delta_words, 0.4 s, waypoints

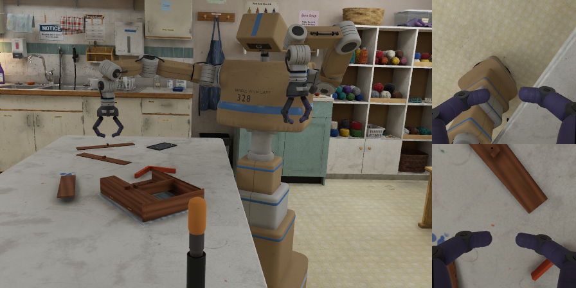R -474 375 1684, 0 100 1, 96 0 29, 26, tips 0 -22 130, 0 21 130. L 290 225 1325, 5 100 -1, -83 4 -56, 32, tips 0 25 131, 0 -24 131. Base. Camera 506, 1 23 97, 100 -3 0

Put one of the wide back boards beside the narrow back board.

R left 32 down 22 away 54 cw 25 open 1t500500500i500500500 L right 0 tipaway 0 open 1t500500500i500500500
